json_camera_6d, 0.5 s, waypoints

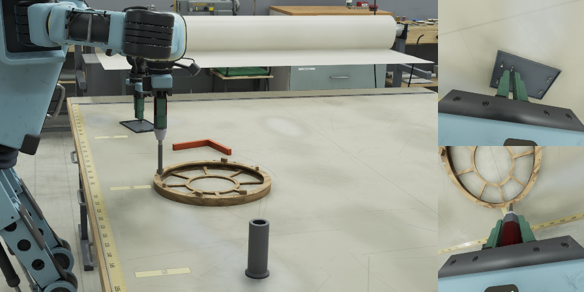R -146 -64 1766, -2 96 27, 16 27 -95, 32. L -278 -108 2462, -3 96 28, 57 25 -79, 9. Base. Camera 620, 2 -96 -28
{"right": {"position": [-0.146, -0.064, 1.766], "rotation": [0.986, -0.025, 0.164, 0.165, 0.274, -0.947], "gripper": 0.032}, "left": {"position": [-0.278, -0.108, 2.462], "rotation": [0.824, -0.137, 0.550, 0.566, 0.246, -0.786], "gripper": 0.009}, "base": [0.000, 0.000, 0.000]}

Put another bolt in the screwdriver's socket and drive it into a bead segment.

{"right": {"position": [-0.152, -0.060, 1.767], "rotation": [0.986, -0.024, 0.165, 0.165, 0.274, -0.947], "gripper": 0.000}, "left": {"position": [-0.278, -0.101, 2.463], "rotation": [0.824, -0.137, 0.550, 0.566, 0.246, -0.786], "gripper": 0.010}, "base": [0.000, 0.000, 0.000]}
